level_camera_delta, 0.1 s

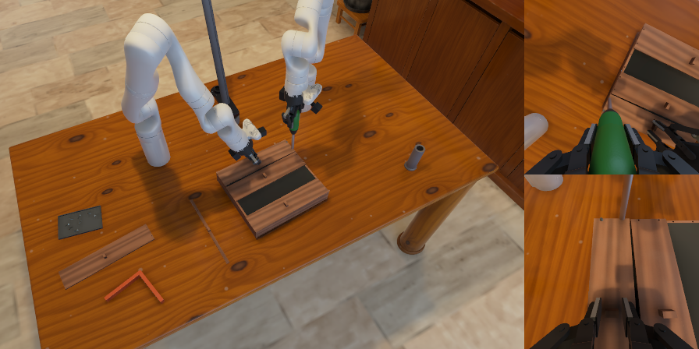R -22 1120 871, 36 91 22, 52 0 -85, 27. L 117 984 935, 2 100 -1, -54 0 -84, 39. Camera 1966, 0 82 58, 100 -1 0

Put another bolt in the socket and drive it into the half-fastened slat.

L500505501500500500461
